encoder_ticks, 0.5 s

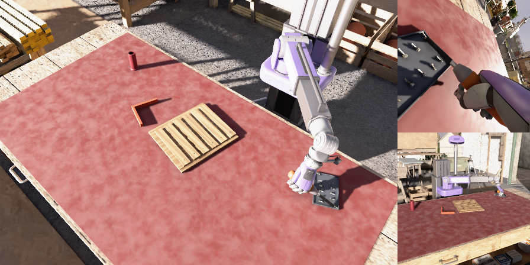R joints -37 97 221 -21 -76 8, 691 402 17, -5 -36 -93, 91 37 -19, 0, tips 36 65 102, 19 31 73, 6 28 74, -8 26 69, -20 27 70. Torso joints 400. Base. Camera 1391 502 1092, -48 -41 -77, -64 77 0
1628,3157,221,1804,1187,2144,0,36,65,102,19,31,73,6,28,74,-8,26,69,-20,27,70,400,0,0,2048

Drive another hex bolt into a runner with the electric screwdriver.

1620,3150,206,1771,1257,2145,0,34,71,98,20,31,59,6,28,72,-9,29,52,-18,27,51,400,0,0,2048
